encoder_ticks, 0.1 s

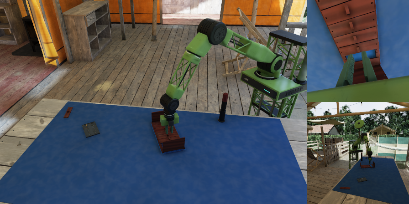R joints -5 57 92 0 31 -73, 938 74 69, 0 0 -100, -98 21 0, 22. Torso joints 727. Base. Camera 1507 1091 1097, -34 -76 -56, -90 43 -3
1995,2699,3094,2052,2397,1215,22,727,0,0,2048

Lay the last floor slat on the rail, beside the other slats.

1995,2693,3095,2056,2403,1212,22,727,0,0,2048
